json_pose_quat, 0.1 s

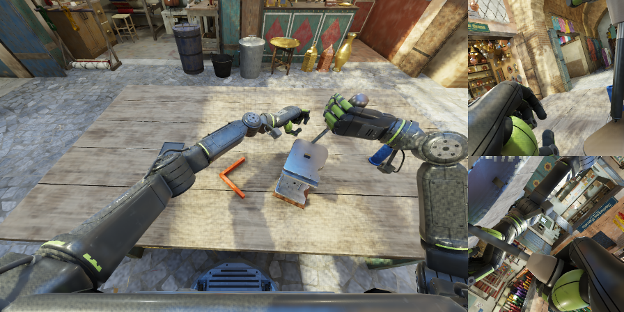R 495 -267 296, 98 21 -1, -22 98 -4, 0, tips 15 42 123, 20 49 124, 6 44 122, -12 47 122, -28 52 110. L 585 -264 150, 6 -74 -67, -51 55 -66, 7, tips 18 -31 106, 18 -63 108, 6 -43 74, -9 -40 66, -21 -39 60. Base. Head 0 50. Camera 100 -3 563, 64 0 -77, 0 -100 0
{"right": {"position": [0.495, -0.267, 0.296], "rotation": [0.700, -0.091, 0.705, 0.062], "gripper": 0.000, "thumb": [0.015, 0.042, 0.123], "index": [0.020, 0.049, 0.124], "middle": [0.006, 0.044, 0.122], "ring": [-0.012, 0.047, 0.122], "little": [-0.028, 0.052, 0.110]}, "left": {"position": [0.585, -0.264, 0.150], "rotation": [0.083, 0.251, -0.877, 0.401], "gripper": 0.007, "thumb": [0.018, -0.031, 0.106], "index": [0.018, -0.063, 0.108], "middle": [0.006, -0.043, 0.074], "ring": [-0.009, -0.040, 0.066], "little": [-0.021, -0.039, 0.060]}, "base": [0.000, 0.000, 0.000], "head": [0.001, 0.872]}

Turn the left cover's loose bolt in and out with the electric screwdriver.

{"right": {"position": [0.495, -0.270, 0.295], "rotation": [0.700, -0.054, 0.711, 0.044], "thumb": [0.016, 0.066, 0.111], "index": [0.019, 0.027, 0.111], "middle": [0.005, 0.041, 0.120], "little": [-0.028, 0.051, 0.109]}, "left": {"little": [-0.021, -0.040, 0.059]}}
